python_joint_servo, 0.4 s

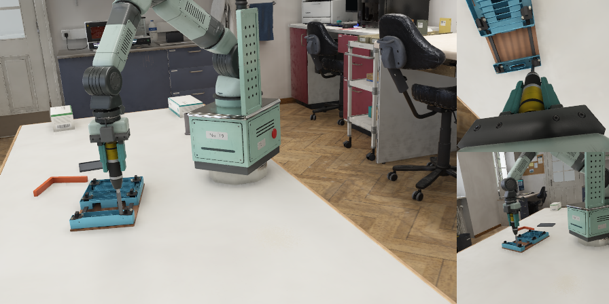R joints -62 45 23 98 -24 42 -26, 105 471 934, 0 0 -100, -84 -54 0, 34. Camera -783 1411 1347, 48 -83 -30, -87 -48 -6
arm.servo_j([-1.087, 0.785, 0.394, 1.702, -0.411, 0.737, -0.450])
arm.gripper.move(0.034)

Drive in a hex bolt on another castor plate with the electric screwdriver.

arm.servo_j([-1.086, 0.779, 0.394, 1.710, -0.412, 0.730, -0.448])
arm.gripper.move(0.000)
